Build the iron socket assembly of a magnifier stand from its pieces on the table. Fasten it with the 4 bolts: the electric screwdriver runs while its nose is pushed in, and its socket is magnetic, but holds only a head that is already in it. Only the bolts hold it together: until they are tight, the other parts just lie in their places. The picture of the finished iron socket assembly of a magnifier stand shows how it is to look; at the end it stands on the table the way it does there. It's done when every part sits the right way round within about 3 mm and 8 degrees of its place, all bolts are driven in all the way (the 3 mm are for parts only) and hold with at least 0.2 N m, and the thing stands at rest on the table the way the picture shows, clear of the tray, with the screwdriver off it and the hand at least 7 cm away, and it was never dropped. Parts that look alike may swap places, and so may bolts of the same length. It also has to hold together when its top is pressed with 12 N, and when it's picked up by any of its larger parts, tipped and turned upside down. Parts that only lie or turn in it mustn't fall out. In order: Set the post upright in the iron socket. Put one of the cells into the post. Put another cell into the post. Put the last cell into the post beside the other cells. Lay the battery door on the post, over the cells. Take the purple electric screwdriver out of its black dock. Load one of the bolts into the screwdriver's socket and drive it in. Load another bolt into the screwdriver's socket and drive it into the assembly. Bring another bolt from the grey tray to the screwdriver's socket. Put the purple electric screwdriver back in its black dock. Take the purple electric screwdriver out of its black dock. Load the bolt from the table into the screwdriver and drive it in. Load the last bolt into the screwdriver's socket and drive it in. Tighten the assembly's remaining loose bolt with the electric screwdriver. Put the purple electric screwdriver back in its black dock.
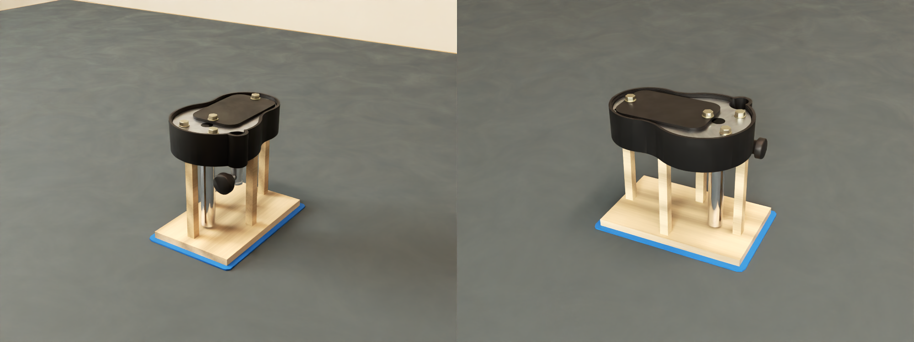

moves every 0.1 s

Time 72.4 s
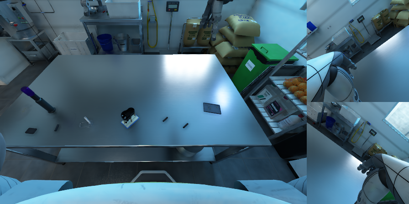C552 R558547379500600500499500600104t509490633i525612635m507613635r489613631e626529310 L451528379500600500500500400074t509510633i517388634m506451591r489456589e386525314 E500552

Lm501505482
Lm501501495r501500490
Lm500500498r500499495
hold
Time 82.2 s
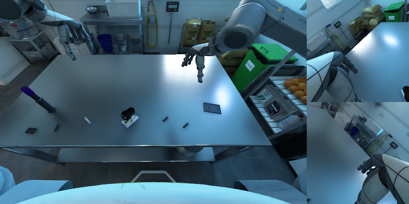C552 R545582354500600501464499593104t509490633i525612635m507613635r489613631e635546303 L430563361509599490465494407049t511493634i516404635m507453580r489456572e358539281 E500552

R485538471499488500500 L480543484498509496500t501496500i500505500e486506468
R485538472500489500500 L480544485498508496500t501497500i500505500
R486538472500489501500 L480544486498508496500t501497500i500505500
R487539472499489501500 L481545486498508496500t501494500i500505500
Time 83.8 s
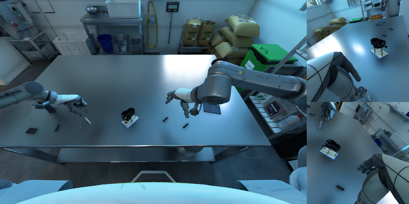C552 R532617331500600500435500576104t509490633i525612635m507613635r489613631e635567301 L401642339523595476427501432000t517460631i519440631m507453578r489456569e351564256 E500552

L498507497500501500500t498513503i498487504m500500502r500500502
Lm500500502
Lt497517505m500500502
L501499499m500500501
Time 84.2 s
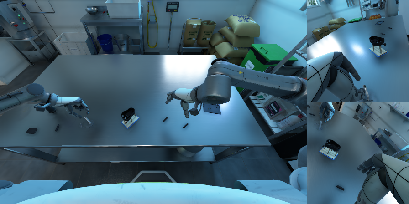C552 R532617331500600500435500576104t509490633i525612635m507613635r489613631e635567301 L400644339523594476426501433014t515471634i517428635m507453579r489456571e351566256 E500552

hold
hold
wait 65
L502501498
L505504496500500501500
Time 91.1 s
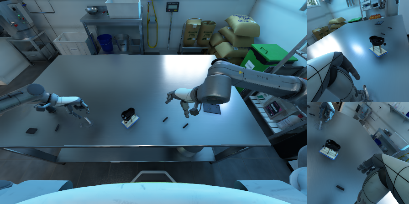C552 R532617331500600500435500576104t509490633i525612635m507613635r489613631e635567301 L400644338522595476426501433016t515473634i517427635m507453580r489456571e351566256 E500552

L507509494500499501500
L507515493500499501500
L506520494500499501500
L504521495
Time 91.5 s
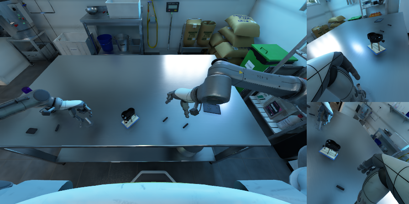C552 R532617331500600500435500576104t509490633i525612635m507613635r489613631e635567301 L403651336521595476427499432016t515473634i517427635m507453580r489456571e351569255 E500552

L502520496e502511503
L502518498
L501514498
L500508499
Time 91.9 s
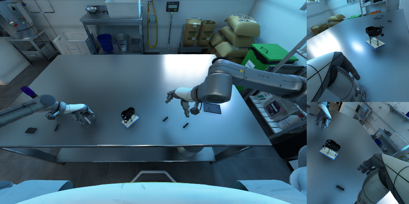C552 R532616331500600500435500576104t509490633i525612635m507613635r489613631e635566301 L403658335521595476427499432016t515473634i517427635m507453580r489456571e352572256 E500552

L500504499
L501501499
L501500499
hold
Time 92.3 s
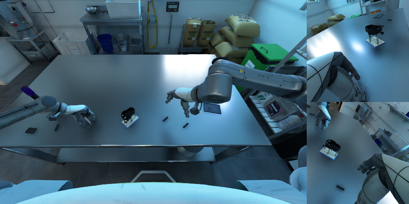C552 R532616331500600500435500576104t509490633i525612635m507613635r489613631e635566301 L403659336521595476427499432016t515473634i517427635m507453580r489456571e352574256 E500552

Lt501496500i500503500
Lt501494500i500505500
Lt501494500
Lt501495500i500505500
Lt501495500i500505500
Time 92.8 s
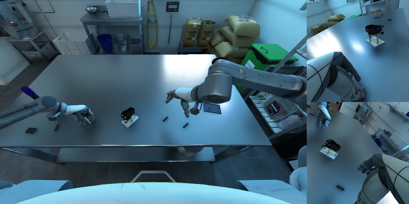C552 R532616331500600500435500576104t509490633i525612635m507613635r489613631e635566301 L403659336521595476427499432007t516466634i517432636m507453580r489456571e352574256 E500552

Lt501495500i500505500
Lt501495500i501505500
Lt501495500i501505500
Lt501496500i501505500
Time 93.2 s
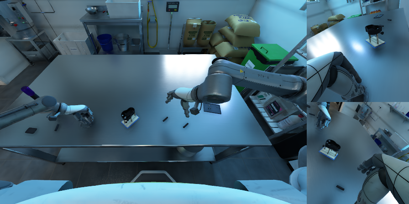C552 R532616331500600500435500576104t509490633i525612635m507613635r489613631e635566301 L403659335521595476427499432000t517460635i518438636m507453580r489456571e352574256 E500552

Li500505500
Lt500501500i500505500
Lt500497499i500503499r500500499
L501499499501500501500t501494498i501505498m500500497r500500497
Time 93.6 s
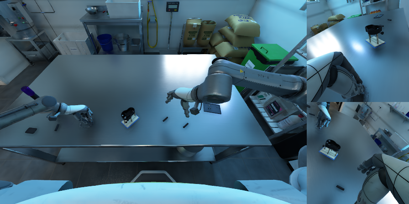C552 R532616331500600500435500576104t509490633i525612635m507613635r489613631e635566301 L403659336521595476427499432000t517459634i518443636m507453580r489456571e352574256 E500552

L502499498504500504500t501493499
L503498496507500507500t501493499i501503499m500500496r500500497
L505497495510500510500t501492499m500500497r500499497
L506497494512500512500i500503499m500500497
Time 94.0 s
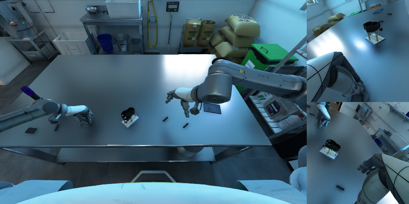C552 R532616331500600500435500576104t509490633i525612635m507613635r489613631e635566301 L404659335512598485427498432000t517457635i519448635m507453576r489456567e351570253 E500552

L507497493514500512500t501491498
L508498493514500512500t501491498i500504499r500500499
L508499493514501512500t501491498
L508499494514501512500t501492498i501506498
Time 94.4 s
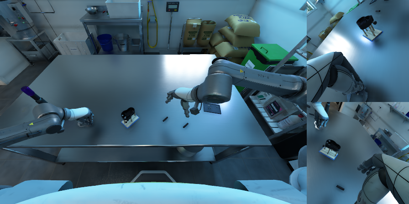C552 R532616331500600500435500576104t509490633i525612635m507613635r489613631e635566301 L406659333493600504427498432000t518455635i518446635m507453574r489455566e350571246 E500552

L507500494514500512500
L505500494514499512500t501493498i501506498
L505501494513499512500
L505501494513500513500
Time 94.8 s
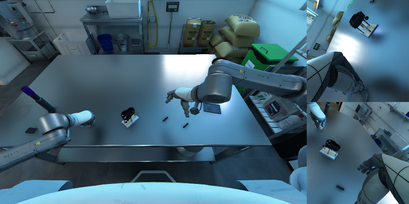C552 R532616331500600500435500576104t509490633i525612635m507613635r489613631e635566301 L408659332477594523427499431000t518455635i518446635m507453574r489455565e354586234 E500552

L505502494514500513500t501492498
L505503494514500513500
L504503495513500513500
L504504494513500513500i501506498
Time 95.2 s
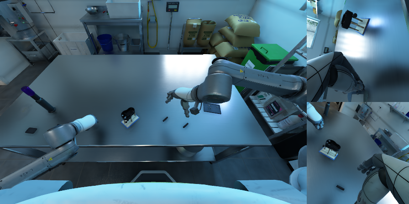C552 R532616331500600500435500576104t509490633i525612635m507613635r489613631e635566301 L409659331460582541427499431000t518455636i518446635m507453574r489455565e362601223 E500552

L506506493513500512500
L506508493511499510500
L506509492507499507500t501491497
L505507494t501495499i501503499
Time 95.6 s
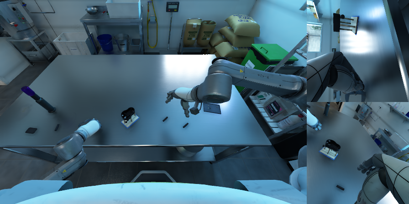C552 R532616331500600500435500576104t509490633i525612635m507613635r489613631e635566301 L411662329449569552428499431000t518455636i518446635m507453574r489455565e374613212 E500552

L503503496501500501500t500499500i500501500
Lt500501500i500499500
hold
Lt500500499i500498500
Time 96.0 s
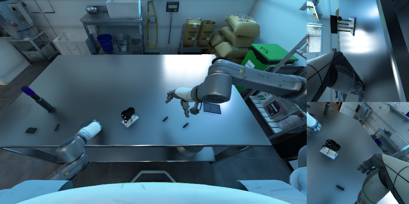C552 R532616331500600500435500576104t509490633i525612635m507613635r489613631e635566301 L411663328448568553428499431000t517457636i518446635m507453574r489455565e375615211 E500552

Lt500500499i499497501
Lt500503499i499493501
Lt499505499i498490501m500500503r500501503
Lt499506499i498488501m500500505r500501504
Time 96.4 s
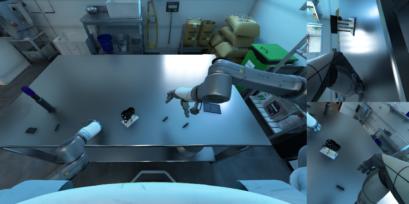C552 R532616331500600500435500576104t509490633i525612635m507613635r489613631e635566301 L411663328448568553428499431000t517459635i518444636m507453574r489455565e375615211 E500552

Lt499503500i499492500m500500505r500501504
Lt500501500r500500503
Lm500500502
Li500499499
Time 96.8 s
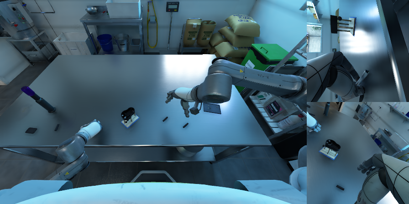C552 R532616331500600500435500576104t509490633i525612635m507613635r489613631e635566301 L411663328448568553428499431002t516463635i517437636m507453580r489456571e375614211 E500552

Lr500500501
Lt500502500i500498500
Lt499505500i499494500
Lt499505500i499494500
hold
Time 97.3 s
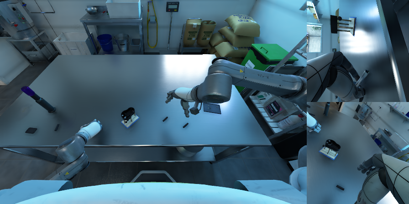C552 R532616331500600500435500576104t509490633i525612635m507613635r489613631e635566301 L411663328448568553428499431009t516467635i516432635m507453580r489456571e375614211 E500552

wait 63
Lt500501500i500499500
L502497498
L504493495t500502500i500498500
L506490493
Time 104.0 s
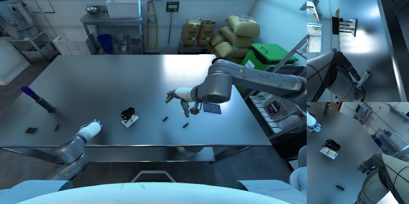C552 R532616331500600500435500576104t509490633i525612635m507613635r489613631e635566301 L412661327448568553428499431011t515469634i517430635m507453580r489456571e375614210 E500552

L507487492i500498500
L507483492t500503500i500496500
L505481494e491490504
L502488497e480481514
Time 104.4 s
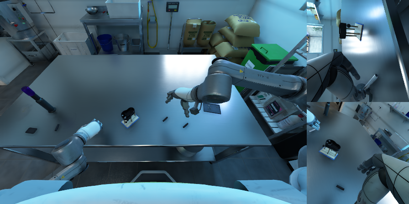C552 R532616331500600500435500576104t509490633i525612635m507613635r489613631e635566301 L415655324449568553428499431016t515472634i517426635m507453580r489456571e373612210 E500552

L501496499t500501500e473474524
R500500499 Le472471529
Le473469532
Le476469533
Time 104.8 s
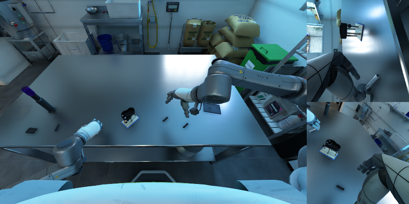C552 R532617331500600500435500576104t509490633i525612635m507613635r489613631e635566301 L415655324448567553428499431017t515472634i517426635m507453580r489456571e362600221 E500552

Le480470534
Le483471534
Le486472534
Le489473534
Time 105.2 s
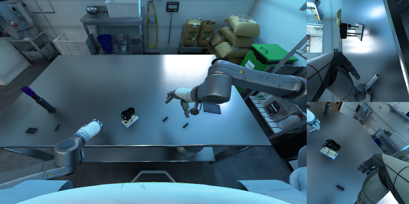C552 R532617331500600500435500576104t509490633i525612635m507613635r489613631e635566301 L415655324448567553428499431017t515472634i517426635m507453580r489456571e355588236 E500552

Le492475533
Le494477532
Le496478531
Le498480530
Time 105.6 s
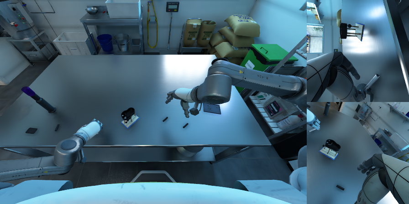C552 R532617331500600500435500576104t509490633i525612635m507613635r489613631e635567301 L415655324448567553428499431017t515472634i517426635m507453580r489456571e352578249 E500552

Le500481529
Le501482529
Le502483529
Le503484529
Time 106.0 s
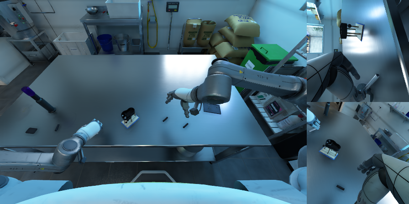C552 R532616331500600500435500576104t509490633i525612635m507613635r489613631e635566301 L415654324449567553428499431017t515472634i517426635m507453580r489456571e352570261 E500552

Le505484529
Le507484529
L500498499t500501500e508485528
L500488499500500500500t499505500i499496500
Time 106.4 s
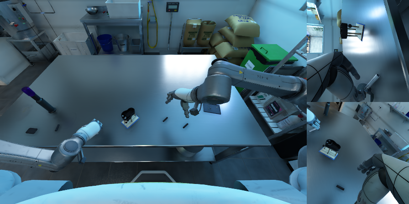C552 R532617331500600500435500576104t509490633i525612635m507613635r489613631e635566301 L415654324449567553428500431017t515473634i517426635m507453580r489456571e355564273 E500552

L501476500
L501465498i500496500
L500460497
L500457499e494468487
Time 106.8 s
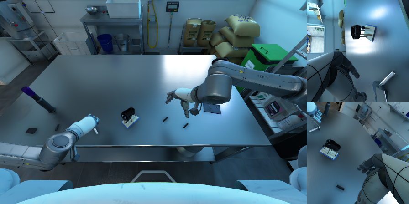C552 R532617331500600500435500576104t509490633i525612635m507613635r489613631e635566301 L415639324449568553428499431024t514477634i517421635m507453580r489456571e353554269 E500552

L500457501e498462494
L502468500500500499500e505460511
L501481499e512461526
L499489500500500501500e512472523
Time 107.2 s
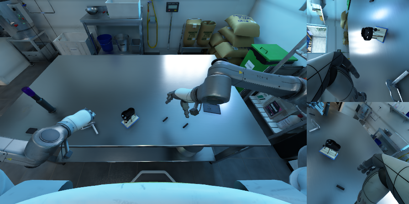C552 R532617331500600500435500576104t509490633i525612635m507613635r489613631e635567301 L415627324450568553427500431024t514477634i517421635m507453580r489456571e354538272 E500552

L498495500
hold
hold
hold
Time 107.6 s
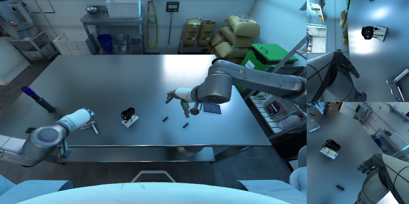C552 R532616331500600500435500576104t509490633i525612635m507613635r489613631e635566301 L414626324449568553428500431024t514477634i517421635m507453580r489456571e355534274 E500552

hold
hold
hold
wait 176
L498500501500500502500
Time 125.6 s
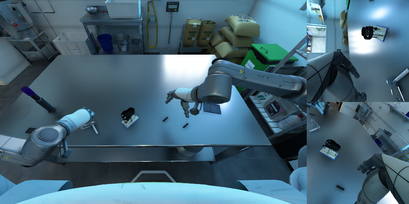C552 R532616331500600500435500576104t509490633i525612635m507613635r489613631e635566301 L414626324449568553428499431024t514477634i517421635m507453580r489456571e355534274 E500552

L494501505500499505500
L489503509499498508500
L484504513497498511500e502500506
L480504516496498514500
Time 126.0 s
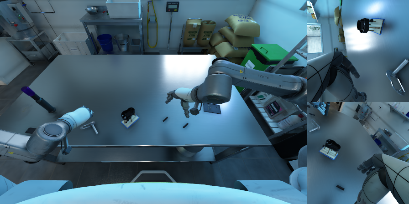C552 R532616331500600500435500576104t509490633i525612635m507613635r489613631e635566301 L409628328441563550430490430024t514477634i517421635m507453580r489456571e356534276 E500552

L476504518494497516500e503502508
L473504520492497519500e504503510
L471503519490497520500e505503512
L470502519488496521500e506503514
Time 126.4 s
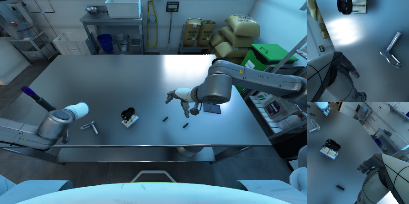C552 R532617331500600500435500576104t509490633i525612635m507613635r489613631e635566301 L396630336423550541439463430024t514477634i517421635m507453580r489456571e358535280 E500552

L471501518485496521500e507504516
L472501516481497520500e507505515
L475499513478498518500e508503516
L480499509475498516500e509504517
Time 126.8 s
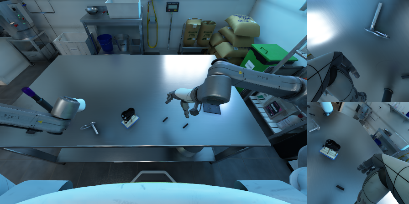C552 R532617331500600500435500576104t509490633i525612635m507613635r489613631e635567300 L385631342411536527455434440024t514477634i517421635m507453580r489456571e360537286 E500552

L486498506472499512500e510504517
L493497503469500508500e510504517
L499497500468502504500e510503517
L506498496467504499500e510504516
